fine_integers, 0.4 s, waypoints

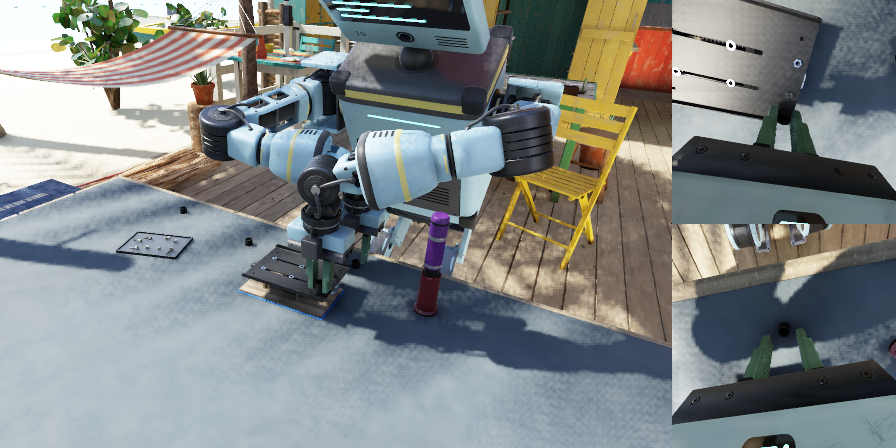R 330 -25 34, 0 0 -100, -5 100 0, 34. L 519 -7 79, 0 0 -100, -4 100 0, 18. Base. Camera 1109 324 566, -78 -40 -47, -47 88 4
32993,-2497,3410,-848,31363,39,3423,51933,-742,7882,700,-31390,-67,1835,0,0,0

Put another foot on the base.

32992,-2494,3411,-850,31362,39,3423,52020,-676,7044,704,-31390,-87,869,0,0,0
